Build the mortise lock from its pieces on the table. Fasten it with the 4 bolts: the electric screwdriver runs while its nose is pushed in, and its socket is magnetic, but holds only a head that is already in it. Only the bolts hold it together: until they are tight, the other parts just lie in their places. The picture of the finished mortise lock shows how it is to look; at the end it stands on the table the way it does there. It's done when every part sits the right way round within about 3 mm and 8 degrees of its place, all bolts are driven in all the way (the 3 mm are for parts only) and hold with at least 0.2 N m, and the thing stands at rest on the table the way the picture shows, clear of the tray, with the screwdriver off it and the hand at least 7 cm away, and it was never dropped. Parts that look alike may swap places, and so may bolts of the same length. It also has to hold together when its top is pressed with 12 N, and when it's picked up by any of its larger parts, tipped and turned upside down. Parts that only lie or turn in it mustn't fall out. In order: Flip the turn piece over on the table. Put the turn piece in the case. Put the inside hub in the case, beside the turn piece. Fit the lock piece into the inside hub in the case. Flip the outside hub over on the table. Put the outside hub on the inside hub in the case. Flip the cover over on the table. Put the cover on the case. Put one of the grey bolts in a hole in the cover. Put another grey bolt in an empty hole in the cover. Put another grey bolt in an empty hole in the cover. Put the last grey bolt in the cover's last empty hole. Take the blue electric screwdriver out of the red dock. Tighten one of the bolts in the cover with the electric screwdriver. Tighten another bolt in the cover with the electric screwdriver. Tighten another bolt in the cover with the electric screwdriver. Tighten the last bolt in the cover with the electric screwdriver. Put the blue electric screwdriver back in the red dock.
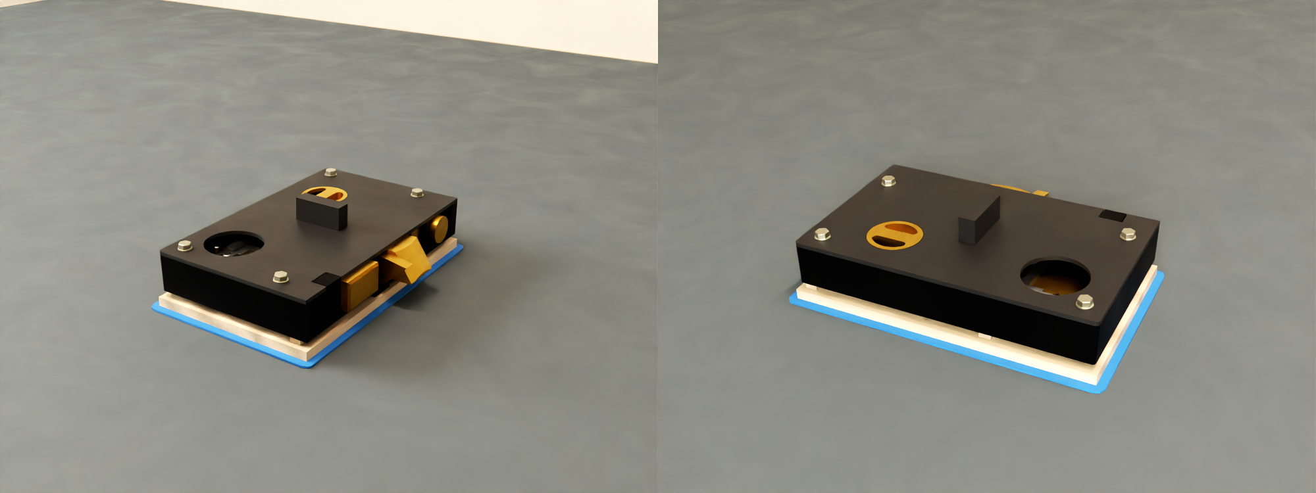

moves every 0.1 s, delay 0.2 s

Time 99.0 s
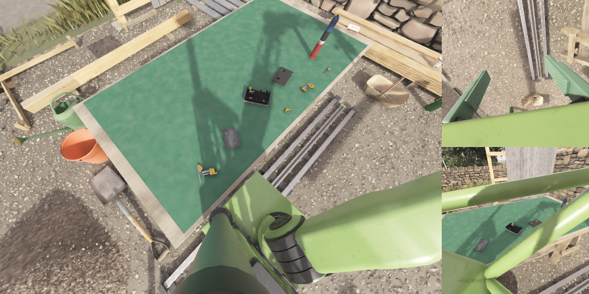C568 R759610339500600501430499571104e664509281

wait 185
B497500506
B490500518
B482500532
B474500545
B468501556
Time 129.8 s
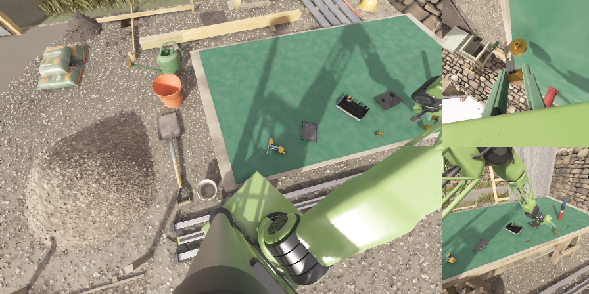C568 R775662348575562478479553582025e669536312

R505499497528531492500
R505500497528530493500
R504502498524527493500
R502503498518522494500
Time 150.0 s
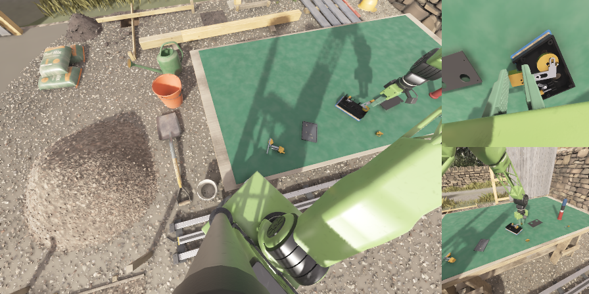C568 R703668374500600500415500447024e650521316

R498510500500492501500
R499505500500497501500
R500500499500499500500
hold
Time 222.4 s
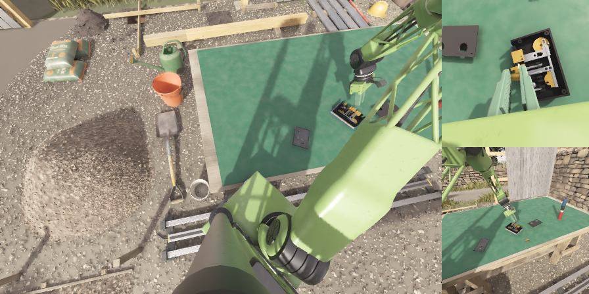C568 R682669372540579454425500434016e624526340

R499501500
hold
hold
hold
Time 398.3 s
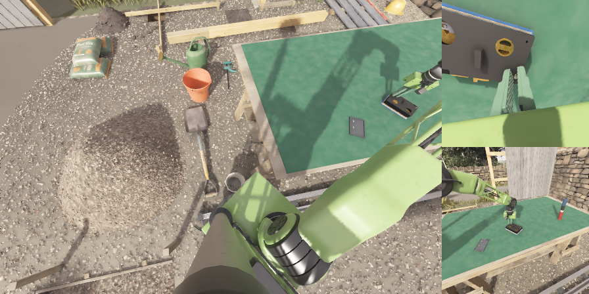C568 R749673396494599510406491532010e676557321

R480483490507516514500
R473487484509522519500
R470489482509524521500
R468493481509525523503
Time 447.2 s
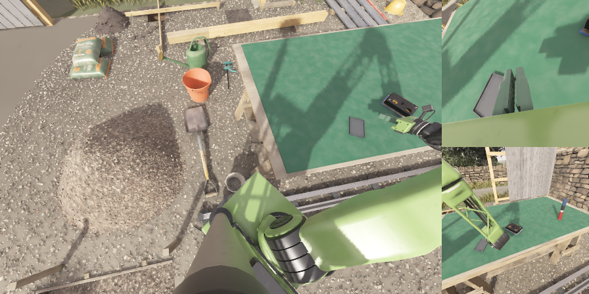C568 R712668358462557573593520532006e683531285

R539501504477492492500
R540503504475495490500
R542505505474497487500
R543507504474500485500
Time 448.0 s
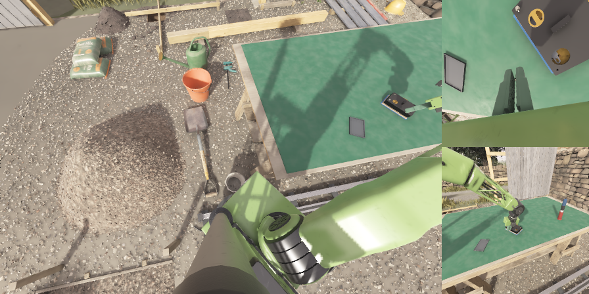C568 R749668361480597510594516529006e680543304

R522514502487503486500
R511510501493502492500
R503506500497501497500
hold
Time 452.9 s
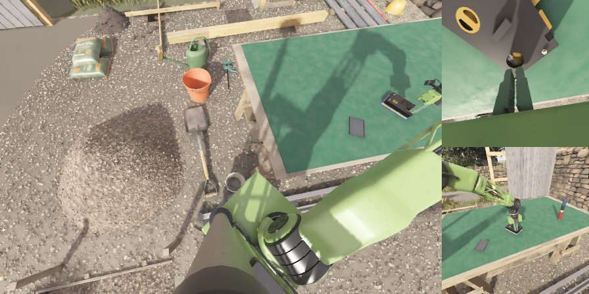C568 R762673362505599484598498521006e679552313

R500503500
R500504500
R500504500
R500500500
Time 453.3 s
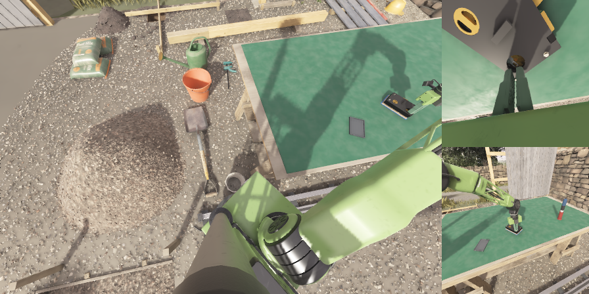C568 R762674362505599484598498521006e680552313

hold
hold
hold
hold
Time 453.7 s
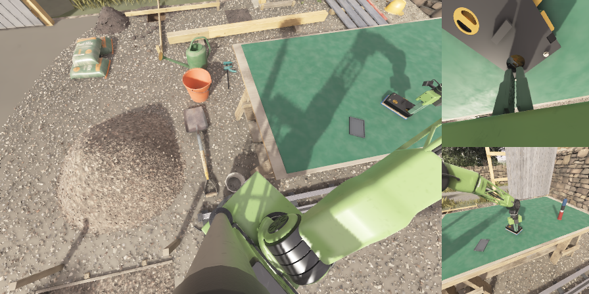C568 R762674362505599484598498521006e680552313

hold
hold
R500501501
R501501501
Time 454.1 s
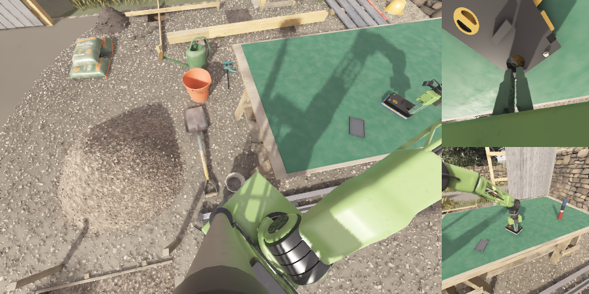C568 R762674362505599484598498521006e680552313

R501502501
hold
R500501501
R500501501
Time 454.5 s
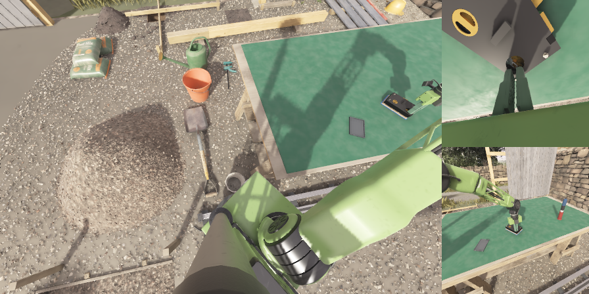C568 R762675362505599484598498521006e680553314

R499502501
R499503500
hold
R499504499
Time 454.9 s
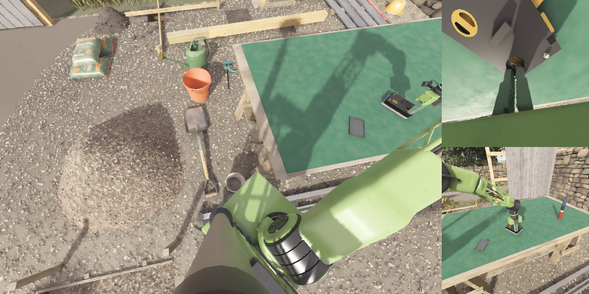C568 R762675362505599484598498521006e680553314

R500503499
hold
R501503499500500500500
R501502500
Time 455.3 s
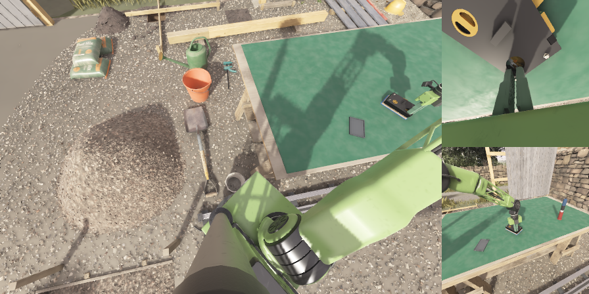C568 R762675362505599484598498521006e680553314

hold
R501502501
hold
R500502500
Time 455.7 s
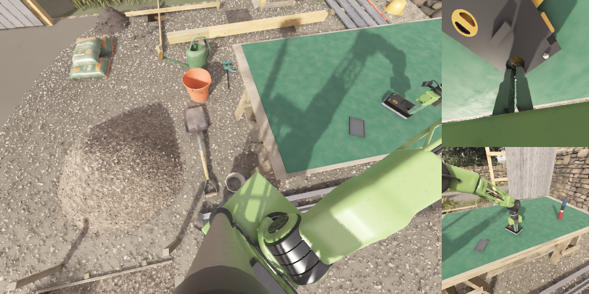C568 R763675362505599484598498521006e680553314

hold
hold
hold
hold
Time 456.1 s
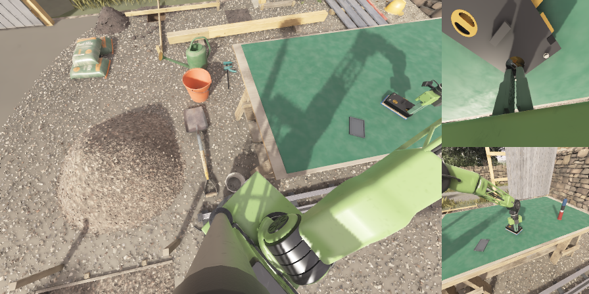C568 R763675362505599484598498521006e680553314

R499503500
hold
hold
hold
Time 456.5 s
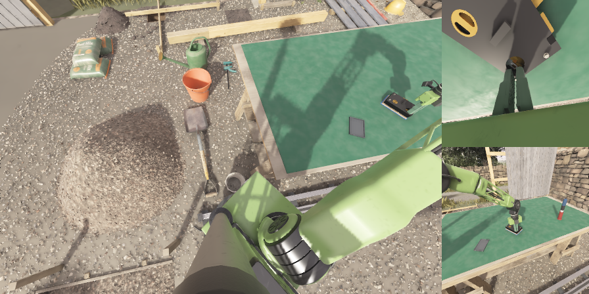C568 R762675362505599485598498521006e680553314

hold
hold
hold
hold
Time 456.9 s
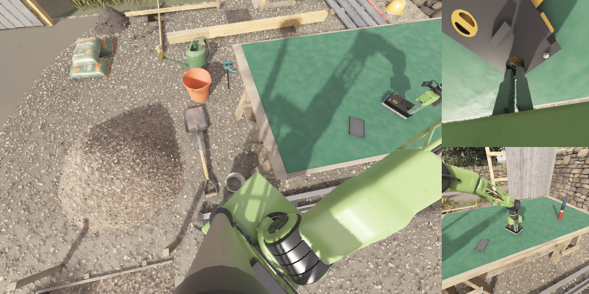C568 R762675362505599484598498521006e680553314

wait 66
R500502500503500501500
R500501500508500502500
R500500500507500501500
R499500500503500500514
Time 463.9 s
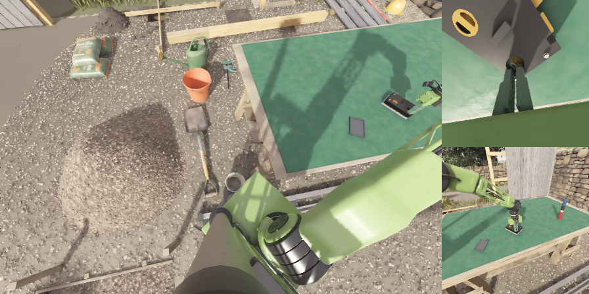C568 R762676362504599490598498521006e681552312

R499500501501500500504
R500500500
R500501500
R500497500
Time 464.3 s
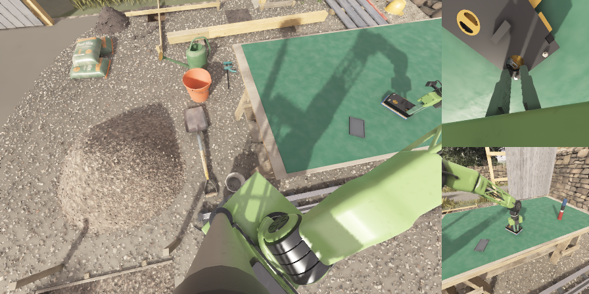C568 R762675362504600493598498520011e681550310

R499492500
R499487500
R500480500
R500475499
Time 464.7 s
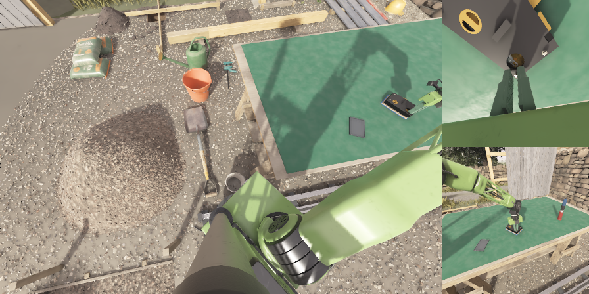C568 R762672362504600493598498520010e680548310

R491479490
R479489479
R474495474
R475498476
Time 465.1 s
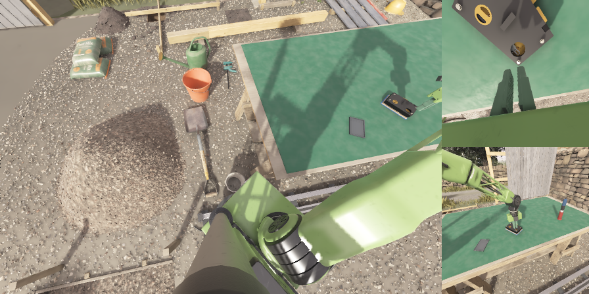C568 R758664358504600493598497520010e676539306

R480499481
R485499487
R492500492
R497500497
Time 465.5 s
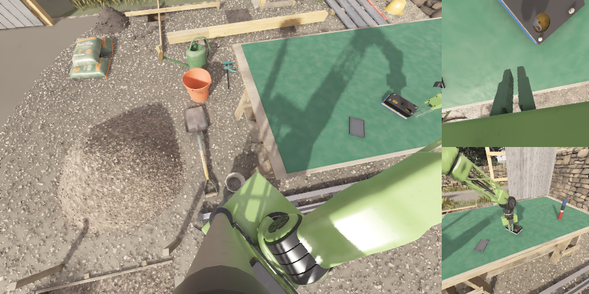C568 R749663349504600493598497520010e671529302

hold
hold
hold
B501499500
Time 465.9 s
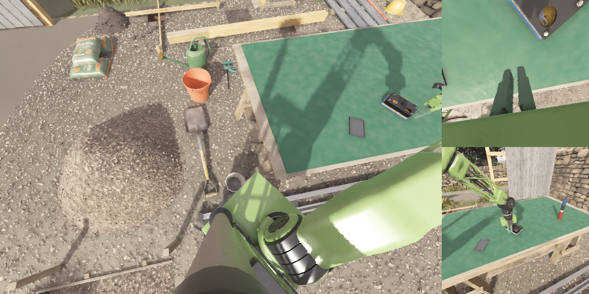C568 R748663348504600493598498520010e671529301

B506496501
B513492502
B520487503
B526483504
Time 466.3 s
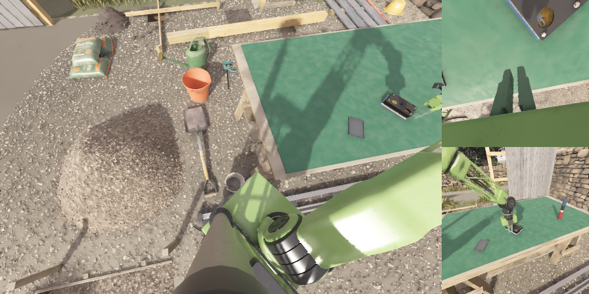C568 R748663348504600493598498520010e671529301

B532479504
B537475505
B542472506
B547469507
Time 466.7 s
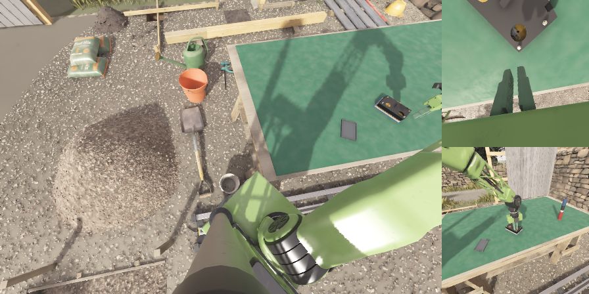C568 R748663348504600493598498520010e671529301

B551466507
B553463508
B554461508
B556461508
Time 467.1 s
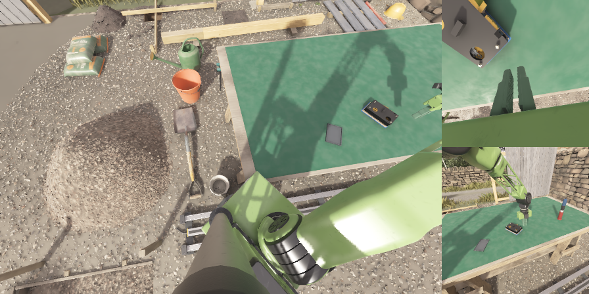C568 R748663348504600493598498520010e671529301

B556460508
B555459508
B554461508
B552462508
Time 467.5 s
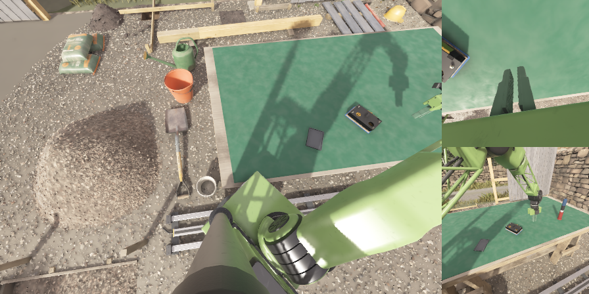C568 R748663348504600493598498520010e671529301

B549463508
B546465507
B541468506
B536471505
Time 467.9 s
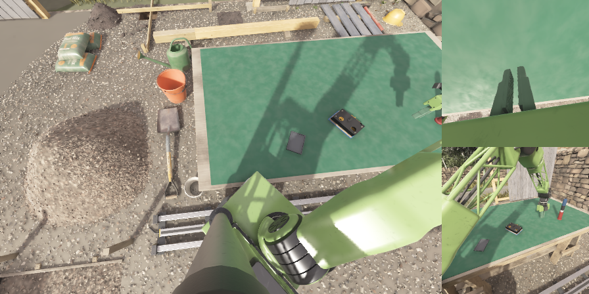C568 R748663348504600493598498520010e668529300

R500499500 B531475505
B526480504
B520485503
B513489502
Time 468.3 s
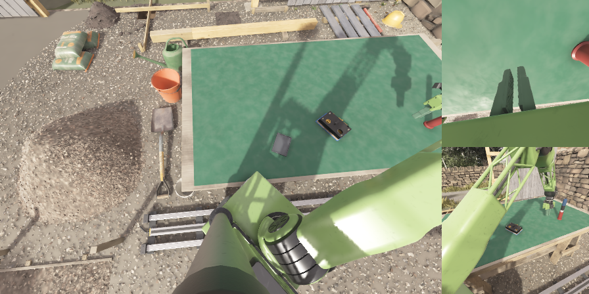C568 R748663348504600493598498520010e671529301

B507494501
hold
hold
hold
